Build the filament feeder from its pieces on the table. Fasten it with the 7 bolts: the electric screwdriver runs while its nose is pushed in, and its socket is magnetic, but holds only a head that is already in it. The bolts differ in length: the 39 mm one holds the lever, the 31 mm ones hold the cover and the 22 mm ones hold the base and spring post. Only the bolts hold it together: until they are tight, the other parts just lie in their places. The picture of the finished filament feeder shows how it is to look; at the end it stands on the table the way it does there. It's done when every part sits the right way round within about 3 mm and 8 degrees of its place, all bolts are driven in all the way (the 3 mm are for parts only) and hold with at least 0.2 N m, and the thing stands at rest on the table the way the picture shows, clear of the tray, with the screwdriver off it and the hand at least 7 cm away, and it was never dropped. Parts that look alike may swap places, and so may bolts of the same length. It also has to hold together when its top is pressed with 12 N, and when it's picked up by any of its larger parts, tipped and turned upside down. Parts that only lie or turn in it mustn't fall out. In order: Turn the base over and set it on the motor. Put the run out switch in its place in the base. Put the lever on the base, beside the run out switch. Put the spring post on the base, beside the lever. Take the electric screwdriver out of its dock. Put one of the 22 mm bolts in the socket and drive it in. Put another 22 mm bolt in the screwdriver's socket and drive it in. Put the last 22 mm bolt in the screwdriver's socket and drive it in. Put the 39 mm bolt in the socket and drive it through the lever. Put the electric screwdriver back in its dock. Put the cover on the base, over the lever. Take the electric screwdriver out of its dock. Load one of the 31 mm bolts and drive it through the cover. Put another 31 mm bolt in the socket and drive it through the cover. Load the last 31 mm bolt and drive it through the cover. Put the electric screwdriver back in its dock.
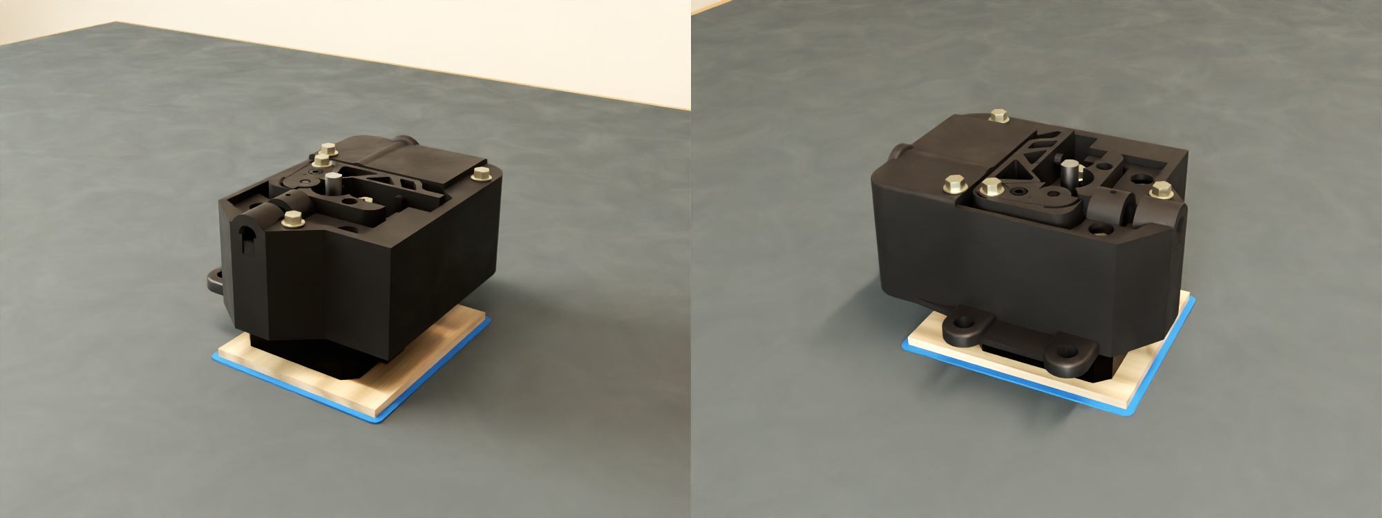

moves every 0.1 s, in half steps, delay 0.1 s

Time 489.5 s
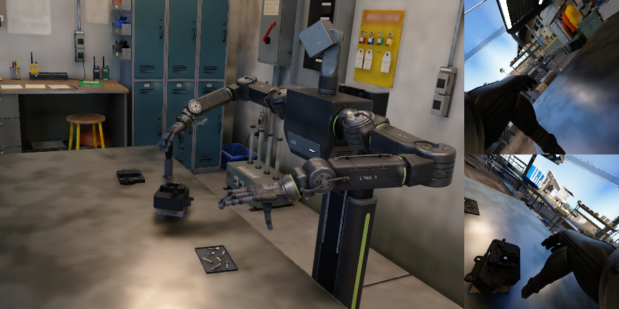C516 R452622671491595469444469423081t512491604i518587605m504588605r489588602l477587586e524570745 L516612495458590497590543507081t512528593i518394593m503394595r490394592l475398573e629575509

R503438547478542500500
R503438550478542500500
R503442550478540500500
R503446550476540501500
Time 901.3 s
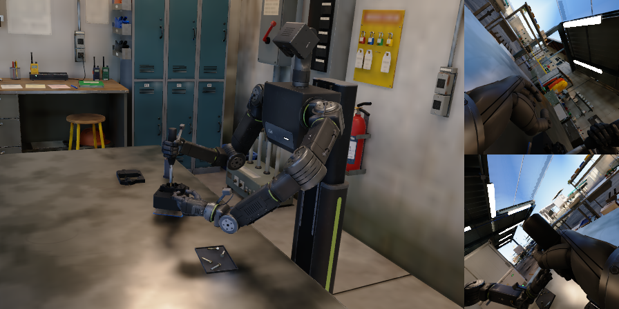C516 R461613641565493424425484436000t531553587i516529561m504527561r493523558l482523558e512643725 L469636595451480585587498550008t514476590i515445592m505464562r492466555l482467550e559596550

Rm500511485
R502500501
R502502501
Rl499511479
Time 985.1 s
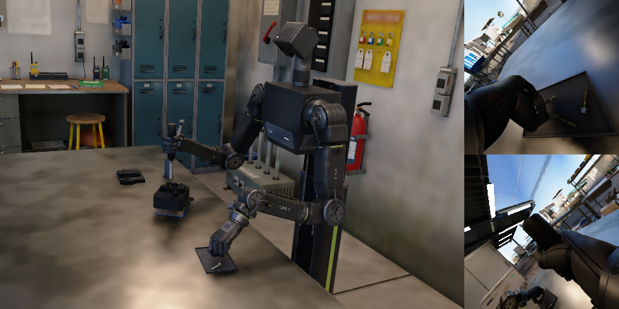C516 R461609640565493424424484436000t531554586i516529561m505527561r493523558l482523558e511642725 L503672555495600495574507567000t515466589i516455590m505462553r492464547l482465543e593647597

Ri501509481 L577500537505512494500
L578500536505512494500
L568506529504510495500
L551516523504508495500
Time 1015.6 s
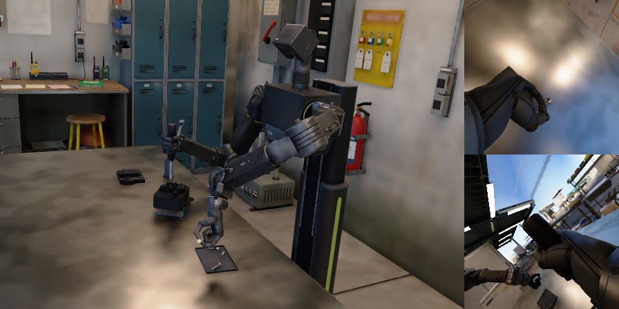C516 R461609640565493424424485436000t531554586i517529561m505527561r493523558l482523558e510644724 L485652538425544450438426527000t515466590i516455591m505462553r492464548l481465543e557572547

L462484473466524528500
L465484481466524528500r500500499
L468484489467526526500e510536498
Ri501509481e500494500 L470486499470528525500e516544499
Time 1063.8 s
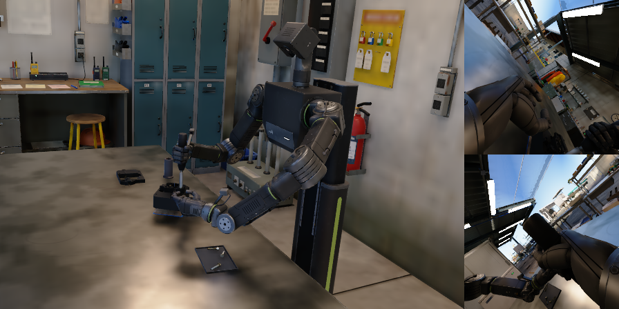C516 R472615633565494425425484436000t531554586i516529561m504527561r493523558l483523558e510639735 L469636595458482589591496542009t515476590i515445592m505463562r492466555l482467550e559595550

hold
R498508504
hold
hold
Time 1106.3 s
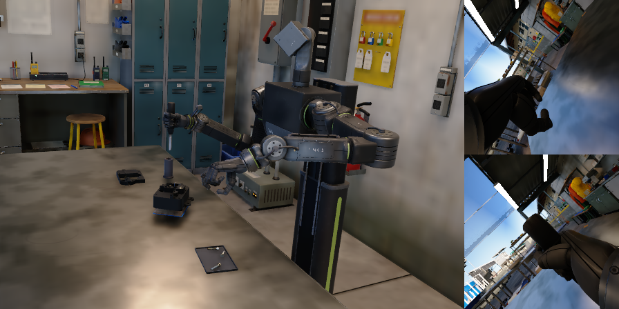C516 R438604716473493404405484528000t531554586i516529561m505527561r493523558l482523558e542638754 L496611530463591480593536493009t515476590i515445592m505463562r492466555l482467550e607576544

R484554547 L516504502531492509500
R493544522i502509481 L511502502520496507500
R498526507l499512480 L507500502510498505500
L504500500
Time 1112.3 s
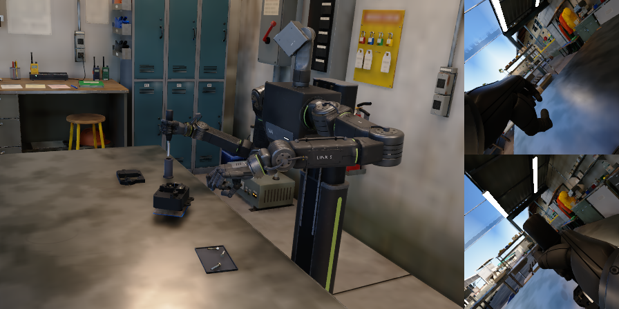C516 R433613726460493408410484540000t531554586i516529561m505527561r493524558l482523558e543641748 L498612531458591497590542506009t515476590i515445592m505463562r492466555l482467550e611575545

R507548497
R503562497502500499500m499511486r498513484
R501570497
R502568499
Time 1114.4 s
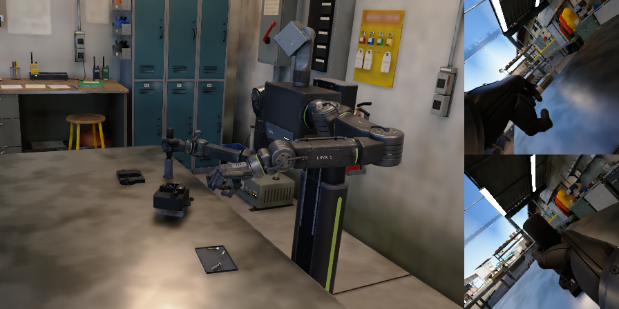C516 R434634725460494409410484541000t531554586i517529561m505527561r493524558l483523558e545646736 L498612531458591497590542506009t515476590i515445592m505463562r492466555l482467550e611575545

R501510502i501509482
R501510502
R501512502
R503512501
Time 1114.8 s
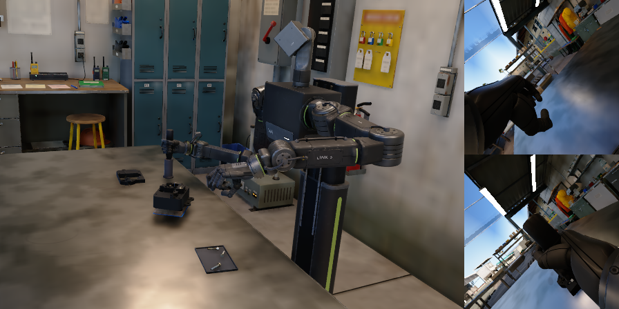C516 R434636725460494409410484540000t531554586i516529561m505527561r493524558l483523558e544646735 L498612531458591497590542506009t515476590i515445592m505463562r492466555l482467550e611575545

hold
hold
Rr498513484
hold
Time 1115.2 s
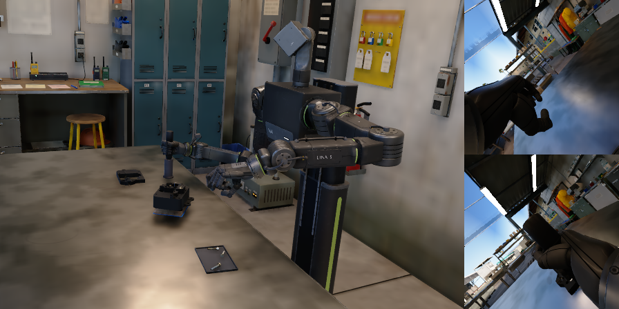C516 R434637725461494408410483540000t531554586i516529561m505527561r493524558l483523558e544647735 L498612531458591497590542506009t515476590i515445592m505463562r492466555l482467550e611575545

hold
Re498506479
hold
hold
R504502500497502499500t499501500i501503496m500503496r499504494l500505491
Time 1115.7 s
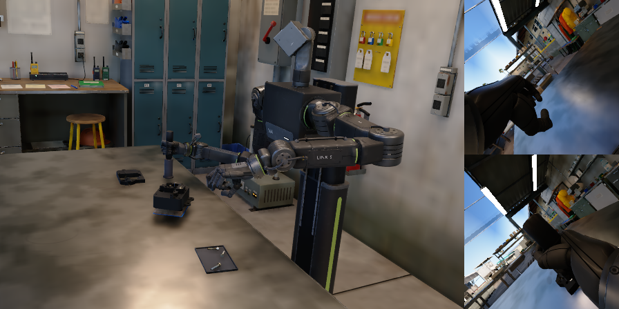C516 R434637725461494408410483540000t531554586i516529561m505527561r493524558l483523558e543647733 L498612531458591497590542506009t515476590i515445592m505463562r492466555l482467550e611575545

Rt499499502i501502500m500503497
Rt499489509i501502517m500502503r499504497l500505491
R502500499t492466518i501519537m500517529r499507518l501501501
Rt490453516i502545541m499545541r498528538l497515525
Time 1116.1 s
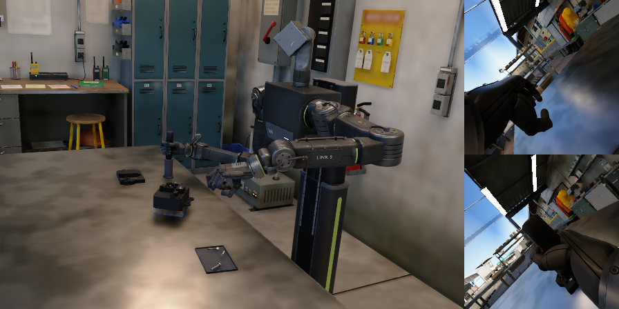C516 R434638726460494408410483540000t531545593i517530572m504529565r492525562l481525560e543647732 L498611531458591497590542506009t515476590i515445592m505463562r492466555l482467550e611575545

Rt486453507i501550525m499551535r497555540l494544531
Rt489467499i500540504m499539515r498554523l495559519
Rt492482497i499519497m499523502l497544503
Ri499509497m500513499r501514499l502523494
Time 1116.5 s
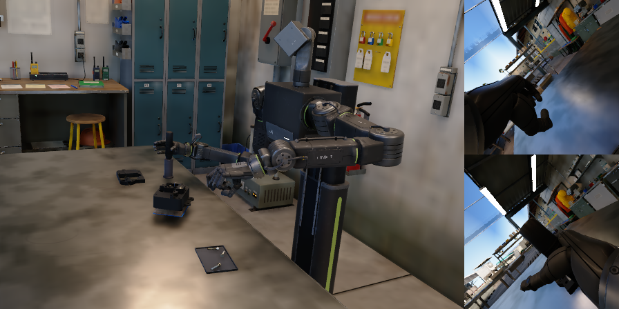C516 R434638726460494409410483540075t516494605i518584606m503580606r489579604l475574591e543647732 L498611531458591497590542506009t515476590i515445592m505463562r492466555l482467550e611575545

Rr500508499l502508496
Rm500503499l501504498
Rr500503499
hold
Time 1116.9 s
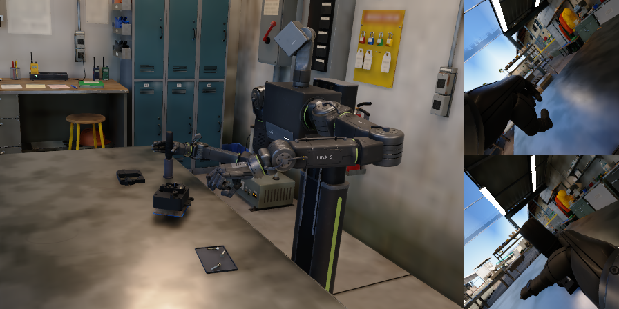C516 R434638726460494409410483540081t513490603i517586605m503590605r489589603l477587586e543647732 L498611531458591497590542506009t515476590i515445592m505463562r492466555l482467550e611575545

R502500499
R508500510
R514500525
R523500543
R529500559
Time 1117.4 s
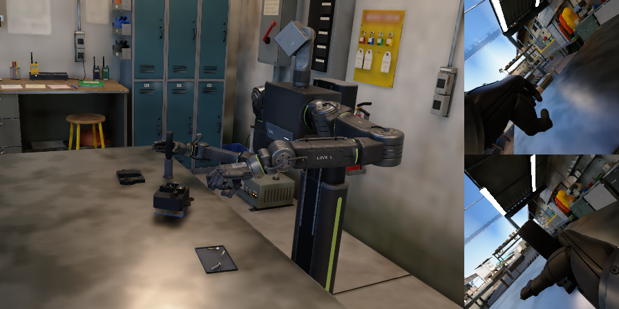C516 R436638728460494409410483541081t513489603i517586605m503590605r490590602l476588586e544647733 L498612531458591497590542506009t515476590i515445592m505463562r492466555l482467550e611575545

R535502574
R539502584
R535504581
R530502566
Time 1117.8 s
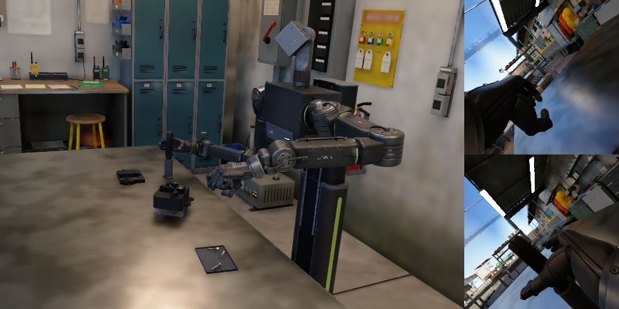C516 R441638740460494409410484541081t513489603i517586605m503590605r490590602l476588586e546646737 L498612531458591497590542506009t515476590i515445592m505463562r492466555l482467550e611575545

R518502542
hold
hold
hold
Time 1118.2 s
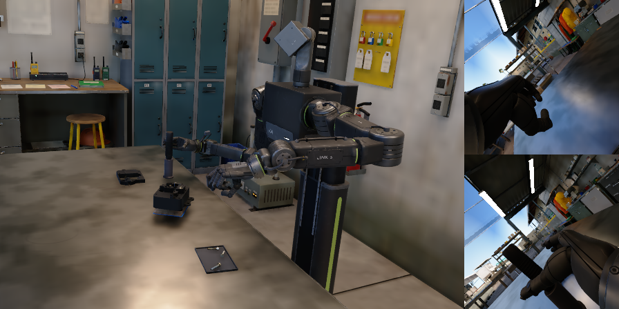C516 R444638747460494409410483541081t513489603i517586605m503590605r490590602l476588586e547645740 L498612531458591497590542506009t515476590i515445592m505463562r492466555l482467550e611575545

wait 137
B500495499
B501487497
B501477494
B501468491
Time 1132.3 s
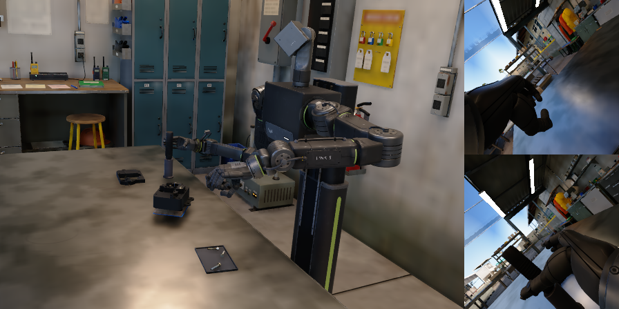C516 R444638748459494409410483541081t513489603i517586605m503590605r490590602l476588586e546645742 L497612532458591498590542506009t515476590i515445592m505463562r492466555l482467550e609575547

B501460489
B502453487
B502446485
B502440484
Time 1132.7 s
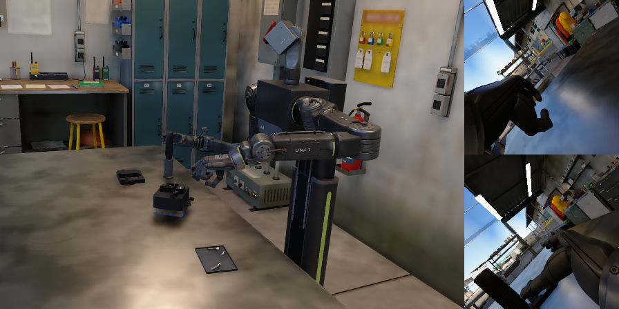C516 R438638768456494410412483544081t513489603i517586605m503590605r490590602l476588586e540644758 L485611551458591499591542503009t515476590i515445592m505463562r492466555l482467550e597575560

B502436483
B502433482
B502431481
B503430481
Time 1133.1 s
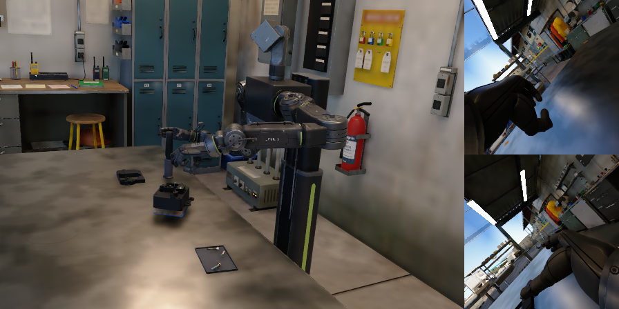C516 R431638799452494413414483548081t513489603i517586605m503590605r490590602l476588586e533644784 L466612580458591501591542498009t515476590i515445592m505463562r492466555l482467550e579575584

B503431482
B502433482
R503498501 B502436483
B502441484
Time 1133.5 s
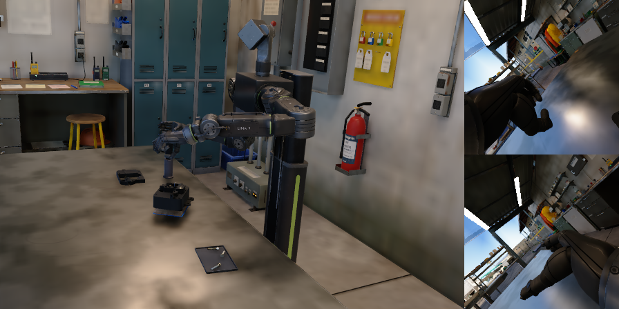C516 R424639834447494415417484553081t513489603i517586605m503590605r490590602l476588586e525644813 L447612613458591503590542493009t515476590i515445592m505463562r492466555l482467550e561575610

B502447486
B502454487
B501462489
B501470492
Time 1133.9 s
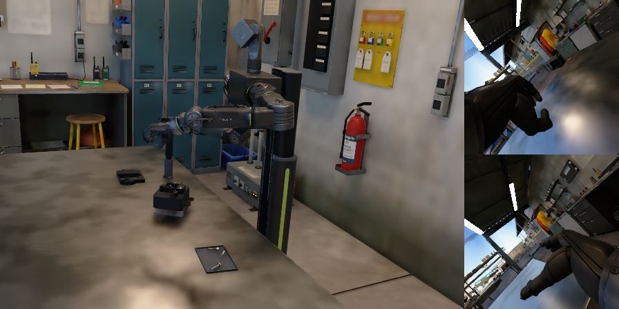C516 R421639862444494418419484557081t513489603i517586605m503590605r490590602l476588586e521644836 L434611640458591505590542489009t515476590i515445592m505463562r492466555l482467550e547575632

B501479495
B501488497
hold
hold
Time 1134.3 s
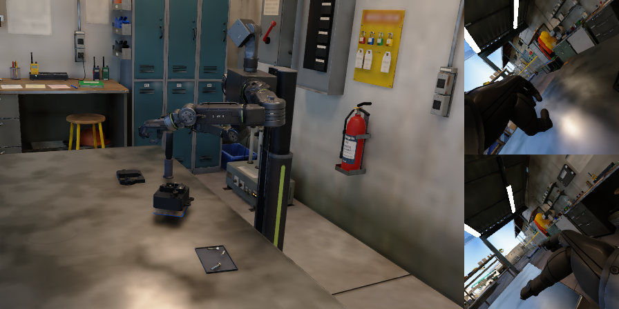C516 R420639873442494419420484558081t513489603i517586605m503590605r490590602l476588586e519644846 L429611651458591505590542488009t515476590i515445592m505463562r492466555l482467550e542575641

hold
hold
hold
hold
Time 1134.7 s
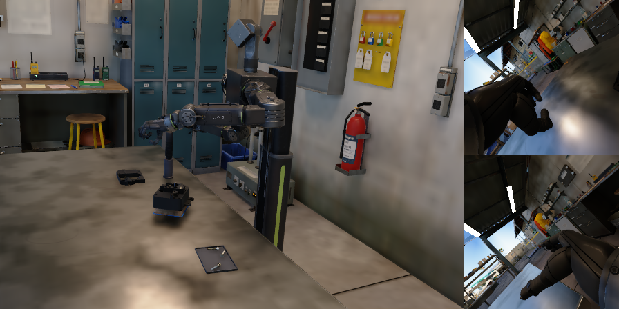C516 R420638873442494419420483558081t513489603i517586605m503590605r490590602l476588586e519644846 L429612650458591506590542488009t515476590i515445592m505463562r492466555l482467550e542575641

hold
hold
hold
hold
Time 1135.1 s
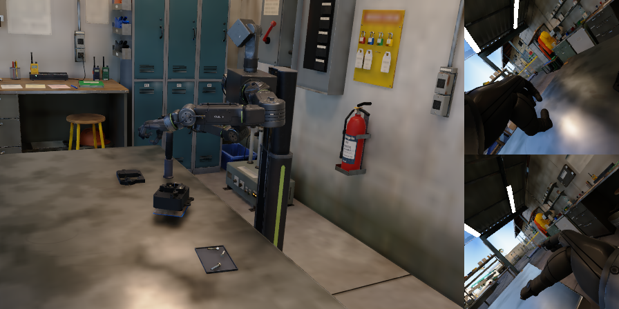C516 R420638873442494419420483558081t513489603i517586605m503590605r490590602l476588586e519644846 L429612651458591506590542488009t515476590i515445592m505463562r492466555l482467550e542575641

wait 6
Li500499501
Lt500504505i499495506m500500506r500501502
Lt500514513i500483513m499495522r499501516l501502507
Lt501523514i501472512m498474538r498488536l500497527
Lt501527508i503476506m499454535r497461544l496473540
Lt498521501i502486499m501457521r499449530l492449529
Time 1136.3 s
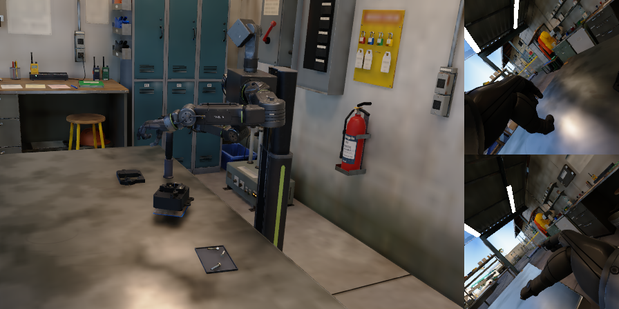C516 R420638873442494419420483558081t513489603i517586605m503590605r490590602l476588586e519644846 L429612651458591506590542488034t515489603i515426605m504459585r491467573l484470560e542575641

Li502494498m499473504r500460510l494449508
Lm499486500l497472496
Lt499502499r500489498l501490496
hold
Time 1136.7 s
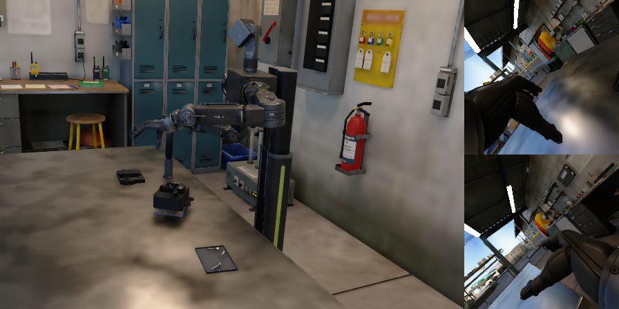C516 R420638873442494419420483558081t513489603i517586605m503590605r490590602l476588586e519644846 L429612651458591506590542488081t513509604i517414605m504416605r490418603l476419589e542575641

Ll501498499
Ll500498499
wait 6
Lt500497501i500499500m500501500r500502500l500501500
L498506516499504498500t500491502i500503500m500505500r500505500l500503502
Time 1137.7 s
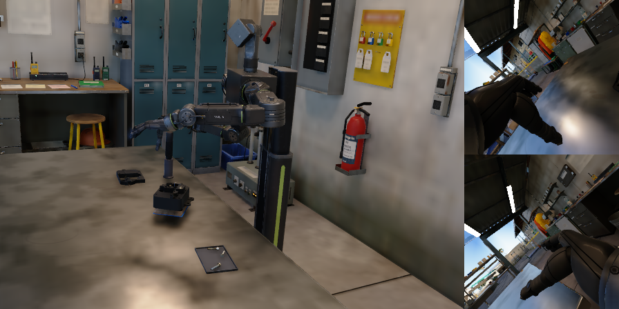C516 R420638873442494419420483558081t513489603i517586605m503590605r490590602l476588586e519644846 L429612651458591506590542488081t513510603i517414605m503410606r490410602l476412586e542575641

L491518534498512497500t500491501r500505500
L480534561493522493500i500504500m500504500r500505500
L470546583492530491500i500503500m500504500r500505500l500503501
L464554599490534488500m500504500r500504500l500504502
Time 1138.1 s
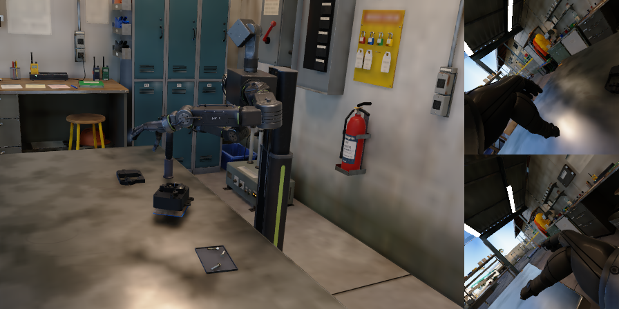C516 R420638873442494419420483558081t513489603i517586605m503590605r490590602l476588586e519644846 L427615657461592507590539480072t513501604i517418605m503415606r490416602l476415587e539577641

L461554606490536488500m500504500l500502501
L462554610490538488500m500503500l501503501
L463552612490538488500l501501501
L464554614490538488500
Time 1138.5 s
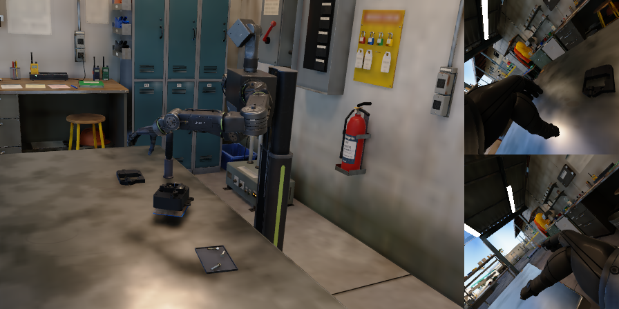C516 R420638873442494419420483558081t513489603i517586605m503590605r490590602l476588586e519644846 L420625674470595509586531459068t513501604i517420606m503420606r490419602l477419589e526583642

L464554614490538488500l500501501e404534529
L464556614490538488500l499500500
L462556615490538488500l499500500
L464558614490538488500l500499500
